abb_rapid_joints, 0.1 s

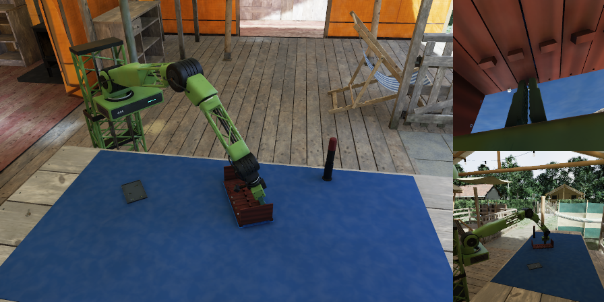R joints -2 70 66 27 37 -79, 1115 107 17, 16 28 -95, -87 49 0, 6. Torso joints 727. Base. Camera 1900 -779 1097, -63 54 -56, 67 74 -3
MoveAbsJ [-2.2,69.8,66.1,27.0,37.0,-79.1], vmax, fine, tool0;
g_MoveTo 6.1;
Set_torso [727.3];
Set_base [0.0,0.0,0.0];

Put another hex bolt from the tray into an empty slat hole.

MoveAbsJ [-2.2,69.9,66.1,27.0,36.9,-79.1], vmax, fine, tool0;
g_MoveTo 0.2;
Set_base [0.1,0.1,0.0];
